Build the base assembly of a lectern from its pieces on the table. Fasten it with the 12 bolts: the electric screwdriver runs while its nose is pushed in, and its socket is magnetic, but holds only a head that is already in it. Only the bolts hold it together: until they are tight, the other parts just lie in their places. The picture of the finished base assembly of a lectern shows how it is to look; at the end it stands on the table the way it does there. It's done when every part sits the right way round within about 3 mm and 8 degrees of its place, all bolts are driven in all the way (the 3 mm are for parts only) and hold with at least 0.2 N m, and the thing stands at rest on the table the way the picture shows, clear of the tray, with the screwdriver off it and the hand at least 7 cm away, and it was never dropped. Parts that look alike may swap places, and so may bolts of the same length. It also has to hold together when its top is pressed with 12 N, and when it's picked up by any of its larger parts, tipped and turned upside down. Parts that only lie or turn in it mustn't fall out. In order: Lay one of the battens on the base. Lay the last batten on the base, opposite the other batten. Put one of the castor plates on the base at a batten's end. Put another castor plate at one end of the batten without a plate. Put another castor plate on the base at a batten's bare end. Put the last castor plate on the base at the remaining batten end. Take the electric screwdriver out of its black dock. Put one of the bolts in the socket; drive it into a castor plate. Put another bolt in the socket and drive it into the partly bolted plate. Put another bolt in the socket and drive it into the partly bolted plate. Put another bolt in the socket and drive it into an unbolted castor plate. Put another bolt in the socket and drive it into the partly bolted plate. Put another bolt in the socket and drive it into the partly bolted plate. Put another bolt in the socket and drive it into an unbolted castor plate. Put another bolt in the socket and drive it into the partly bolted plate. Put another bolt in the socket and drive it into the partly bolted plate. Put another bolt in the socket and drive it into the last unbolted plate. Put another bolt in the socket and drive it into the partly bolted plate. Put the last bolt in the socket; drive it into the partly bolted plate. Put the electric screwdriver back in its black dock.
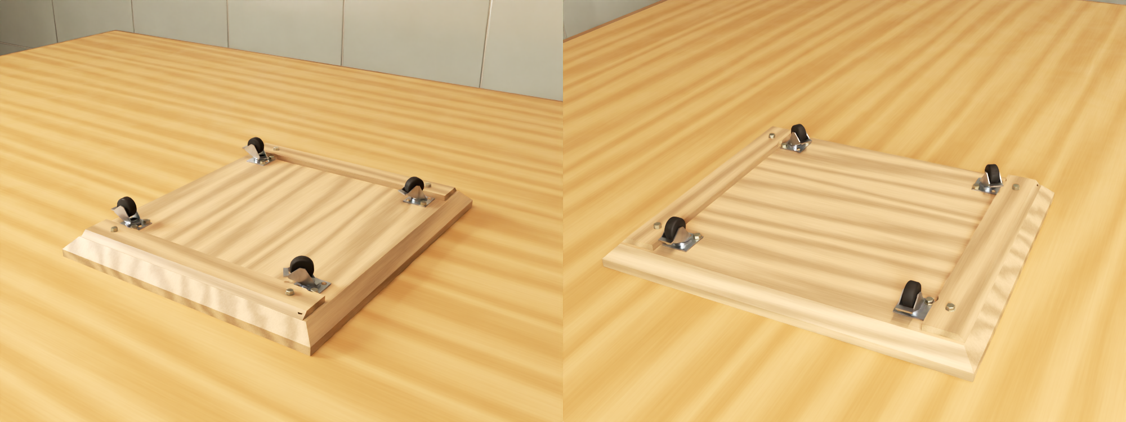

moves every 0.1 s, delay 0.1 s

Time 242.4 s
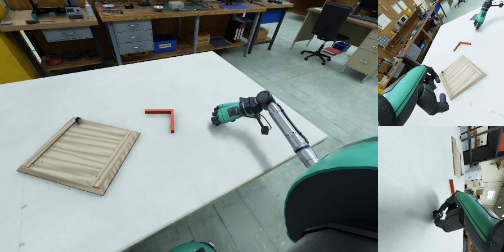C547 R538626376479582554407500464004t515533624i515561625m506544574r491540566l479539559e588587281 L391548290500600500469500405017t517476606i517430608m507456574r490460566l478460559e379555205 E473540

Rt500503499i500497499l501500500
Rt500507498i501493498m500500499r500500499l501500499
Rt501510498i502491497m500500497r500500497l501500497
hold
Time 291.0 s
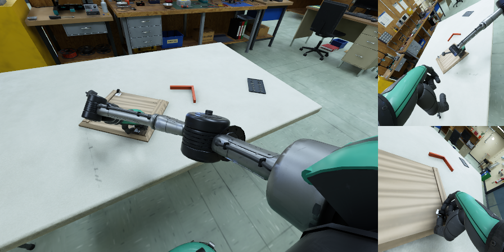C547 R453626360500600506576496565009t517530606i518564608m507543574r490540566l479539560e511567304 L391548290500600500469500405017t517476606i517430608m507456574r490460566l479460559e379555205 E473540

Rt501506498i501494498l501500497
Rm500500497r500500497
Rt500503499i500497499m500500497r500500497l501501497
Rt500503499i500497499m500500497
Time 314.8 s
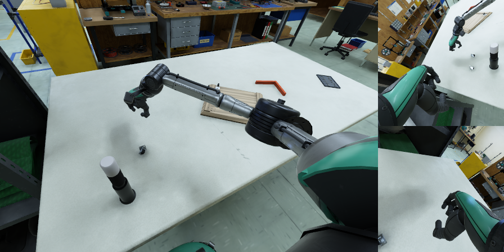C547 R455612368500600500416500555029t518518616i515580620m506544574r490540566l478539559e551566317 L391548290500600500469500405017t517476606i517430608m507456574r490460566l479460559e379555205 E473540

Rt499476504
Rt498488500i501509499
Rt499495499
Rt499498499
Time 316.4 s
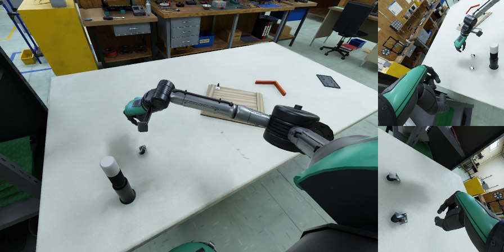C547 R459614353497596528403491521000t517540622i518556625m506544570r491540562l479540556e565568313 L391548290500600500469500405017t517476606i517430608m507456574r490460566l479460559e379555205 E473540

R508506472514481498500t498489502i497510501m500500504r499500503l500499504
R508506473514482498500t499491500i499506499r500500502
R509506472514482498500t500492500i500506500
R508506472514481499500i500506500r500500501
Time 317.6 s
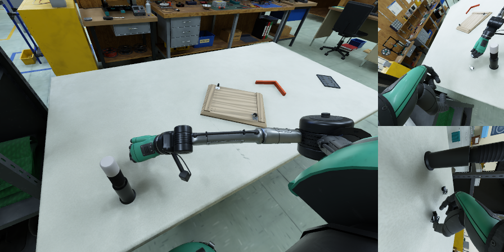C547 R464624332473574561409503458022t515521624i515573626m506544574r490540566l479539560e579568308 L391548290500600500469500405017t517476606i517430608m507456574r490460566l479460559e379555205 E473540

R499505504
R500502502
hold
hold
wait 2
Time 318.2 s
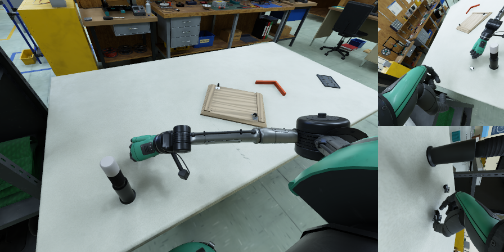C547 R463626333473574561409502458022t515521624i515573626m506544574r490540566l479539560e579568308 L391548290500600500469500405017t517476606i517430608m507456574r490460566l479460559e379555205 E473540

hold
R499501501
R498502502
R498503503
R499502503
Re499497503
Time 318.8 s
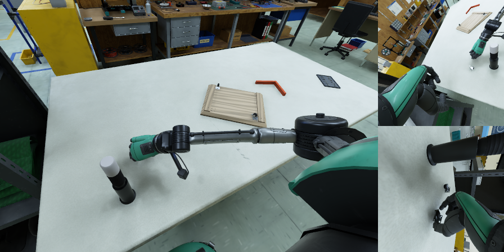C547 R463627334473574561409502458022t515521624i515573626m506544574r490540566l479539560e578568308 L391548290500600500469500405017t517476606i517430608m507456574r490460566l479460559e379555205 E473540

R500500500
hold
hold
Rt500506500i500493500
Rt500512500i500488500
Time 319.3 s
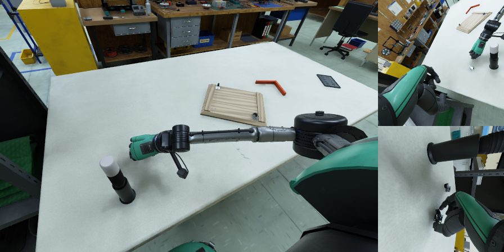C547 R463627334473574561409502458022t515521624i515573626m506544574r490540566l479539560e577567309 L391548290500600500469500405017t517476606i517430608m507456574r490460566l479460559e379555205 E473540

Rt500505499i500494499m500500499r500500499l500500499
Rt501510498i501491497m500500497r500500497l500500498
Rt501511497i502490497l501500497
Rt501510498i501491498m500500497r500500497
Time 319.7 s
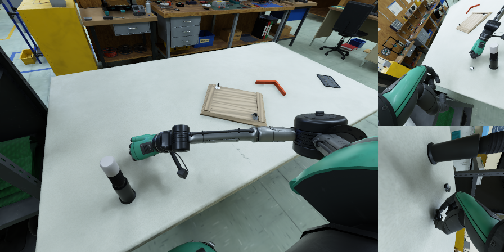C547 R463627334473574561409502458006t515532623i516561624m507544572r490540564l479539559e577567309 L391548290500600500469500405017t517476606i517430608m507456574r490460566l479460559e379555205 E473540

Rm500500497r500500497l501500497
Rm500500497r500500497
Rm500500497r500500497l500500498
Rt501507498m500500497r500500497l500500498
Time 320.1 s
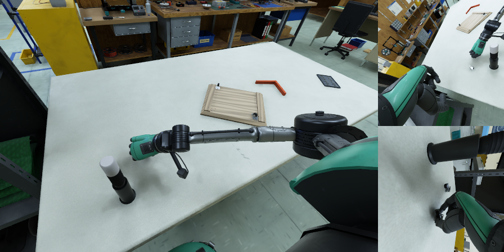C547 R463627334473574561409502458003t515533623i516560624m507544568r490540560l479539555e577567309 L391548290500600500469500405017t517476606i517430608m507456574r490460566l479460559e379555205 E473540

Rm500500497l500500498
Ri501493498m500500497r500501498l500501498
Rm500500497r500501498l500501498
hold
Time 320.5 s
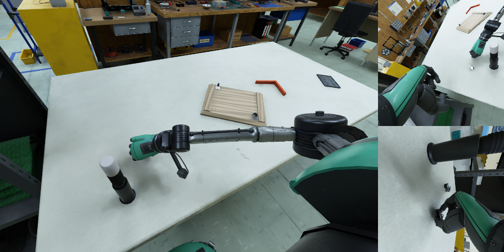C547 R463627334473574561409502458003t515533623i516559624m507544564r490541557l479540552e577567309 L391548290500600500469500405017t517476606i517430608m507456574r490460566l479460559e379555205 E473540

Rm500501498r499501499l500501499
hold
Rr499501499l500501499
R500497501497500499500r500502499l500501499
R500494501494500497500
R499494502489500495500
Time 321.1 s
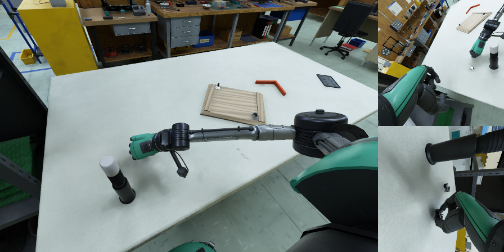C547 R463626335475577558409502458004t515533623i516559624m507545563r490543556l478542551e577565310 L391548290500600500469500405017t517476606i517430608m507456574r490460566l479460559e379555205 E473540

R499495502486500494500
R499496503484500493500
R499497503483500493500
R498497503484500493500
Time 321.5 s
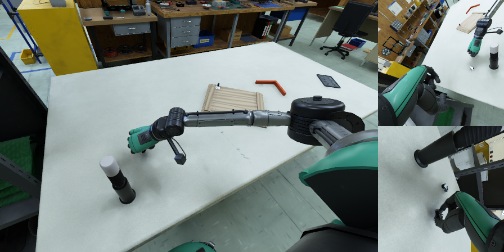C547 R463625335483591539410502457004t516533623i516559624m507545563r490543556l478542551e572560315 L391548290500600500469500405017t517476606i517430608m507456574r490460566l479460559e379554205 E473540

R498498502484500493500
R499498502483500493500
R498499503484500493500
R498500502484500493500
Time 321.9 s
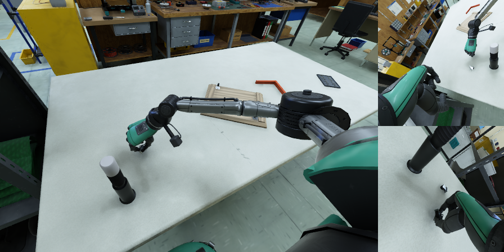C547 R462625335493598516410501457003t516533623i516559624m507545563r490543556l478542551e565559317 L391548290500600500469500405017t517476606i517430608m507456574r490460566l479460559e379554205 E473540

R499501502484500493500
R500503503484500493500
R499504504484500493500e476501502
R499504503487500494500
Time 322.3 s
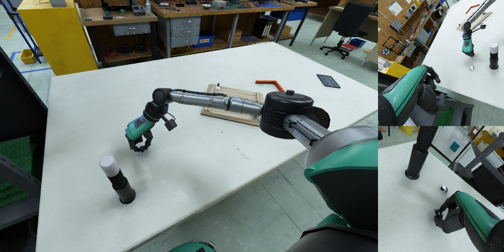C547 R462626336503600492410499457003t516533623i516559624m507545563r490543556l478542551e555561318 L391548290500600500469500405017t517476606i517430608m507456574r490460566l479460559e379555205 E473540

R499502502491500496500
R500502500495500498500
R500501500t500505499i501495499
Rt500502500i500498500
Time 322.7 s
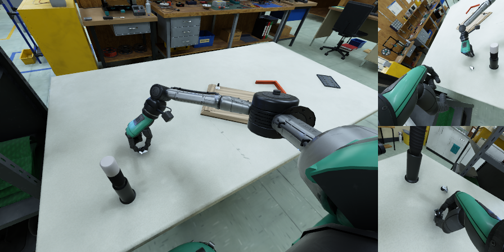C547 R462626336507598483410499457003t515534623i516559625m507545563r490543556l478542551e550561318 L391548290500600500469500405017t517476606i517430608m507456574r490460566l479460559e379555205 E473540

Rt500499500i500500499
Ri500501500
Rt500498500i500501500
Rt501497500i500502500
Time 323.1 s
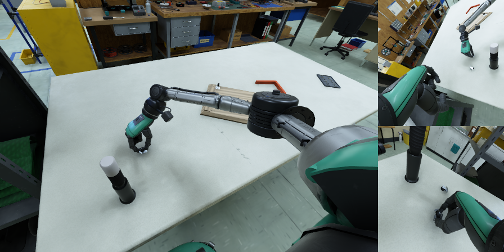C547 R462627336507598483410499457006t515532623i516561625m507545563r490543556l478542551e550561318 L391548290500600500469500405017t517476606i517430608m507456574r490460566l479460559e379555205 E473540

Rt501494500i500505500m500500501r500499501l500500501
Rt500489500i500511500m500499505r500498504l500499504
Rt499490501i499511501m500499504l501497504
Rt499493501m500498508r500499507l500499504
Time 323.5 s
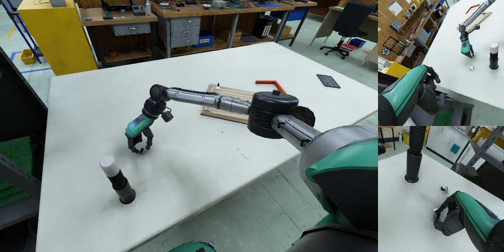C547 R462627336507598483410499457020t515523624i515571625m507544567r490541559l478540554e550561318 L391548290500600500469500405017t517476606i517430608m507456574r490460566l479460559e379555205 E473540

Ri500504500m499500506r500499505
Rt500498500m499500506r500499504l500500502
Ri500501500r500500502
Rr500500502l501500502
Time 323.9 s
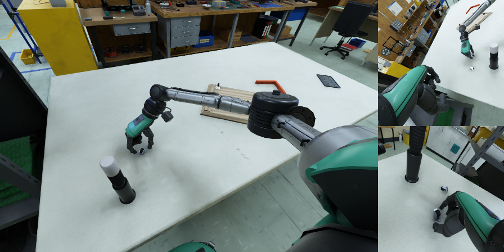C547 R462627336507598483410499457025t515519624i515575625m506543574r490540565l478540557e550561318 L391548290500600500469500405017t517476606i517430608m507456574r490460566l479460559e379555205 E473540

hold
Rl500500502
hold
hold
hold
Rl501499501
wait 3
R500499500
R500495500
R500491501
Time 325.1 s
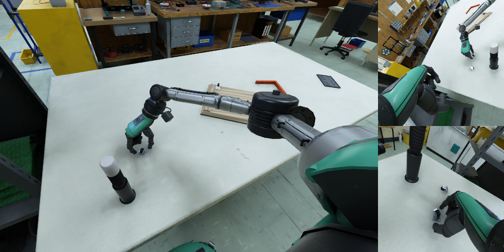C547 R462626336507598483410499457025t515519624i515575625m506543574r490540566l479539560e550561319 L391548290500600500469500405017t517476606i517430608m507456574r490460566l479460559e379555205 E473540

R499486502
R498485505500503500500t500501500i500498500
R497486512502511500500t501507499i501492499m500500499r500500499l500501499
R496490518504518500500t502517497i502483497m500500497r500500497l500500498
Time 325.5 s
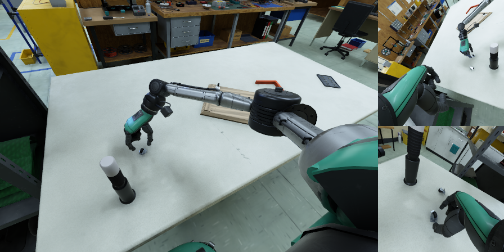C547 R462621338506598483408499460024t515519624i515574625m506543574r490540566l479539560e552559319 L391548290500600500469500405017t517476606i517430608m507456574r490460566l479460559e379555205 E473540

R496495521504522500500t502528492i503473491l501500497
R496499522504523500500t501523493i502479493m500500497r500500497l501500497e508492502
R496500523505523499500t499489503i498511503m500500503r500500502l500500502
R495499523505524500500m500500502r500500502l500500502
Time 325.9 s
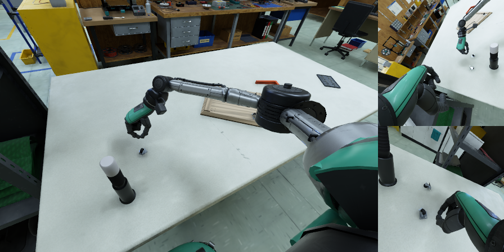C547 R460619347502599488400501492000t516541619i517553620m506543570r490540563l479539557e555556320 L391548290500600500469500405017t517476606i517430608m507456574r490460566l479460559e379555205 E473540

R495499523505524500500m500500502
R496499524505524500500m500500502r500500501l500500501
R496500523505524500500r500500501
R496500520505522499500m500500501
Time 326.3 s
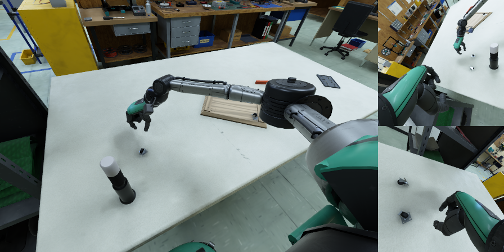C547 R458619358500600495404501528016t515524624i515569625m506543574r490540565l479539559e556553321 L391548290500600500469500405017t517476606i517430608m507456574r490460566l479460559e379555205 E473540

R496499516504517499500
R498499511503512500500
R499499506
hold
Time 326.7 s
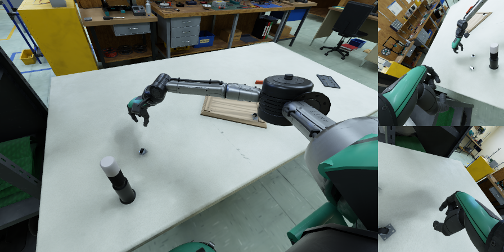C547 R456619364499600499413500549017t515524624i515569625m506543574r490540566l479539560e554553321 L391548290500600500469500405017t517476606i517430608m507456574r490460566l479460559e379555205 E473540

hold
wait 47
Ri500502500
Rt499493502i499510502
Rt499480502i499523502
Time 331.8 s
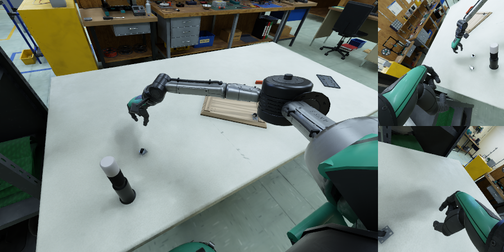C547 R456619365500600500413500549018t515524624i515570625m506543574r490540566l479539560e554553321 L391548290500600500469500405017t517476606i517430608m507456574r490460566l479460559e379555205 E473540

Rt500470500i500529500
Rt501472497i501525497
hold
Rt500492498
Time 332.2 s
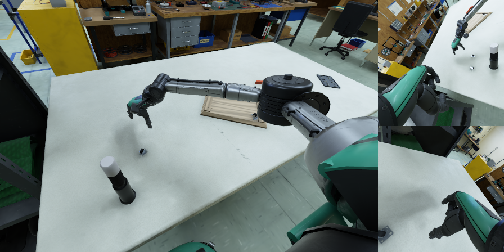C547 R456619365500600500413500549065t515492624i515602625m506543574r490540566l479539560e554553321 L391548290500600500469500405017t517476606i517430608m507456574r490460566l479460559e379555205 E473540

hold
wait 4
Rt500501501i500498501
R501500497t500507502i500493501
R502500492500498500500t500512502i500488501
